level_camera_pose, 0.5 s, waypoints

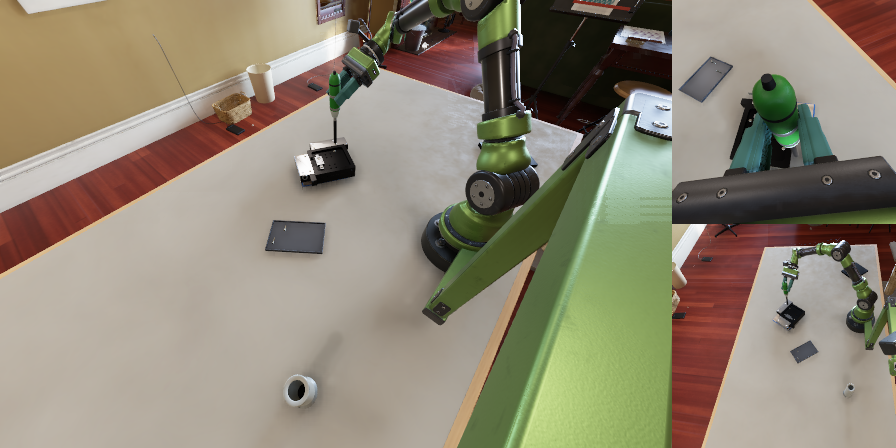R 0 328 688, -70 60 -39, -53 -6 85, 31. Camera 537, 0 81 59, 100 0 0
R500582422430560461447494585031

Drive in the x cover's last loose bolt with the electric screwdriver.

R500583422430560461447494585000
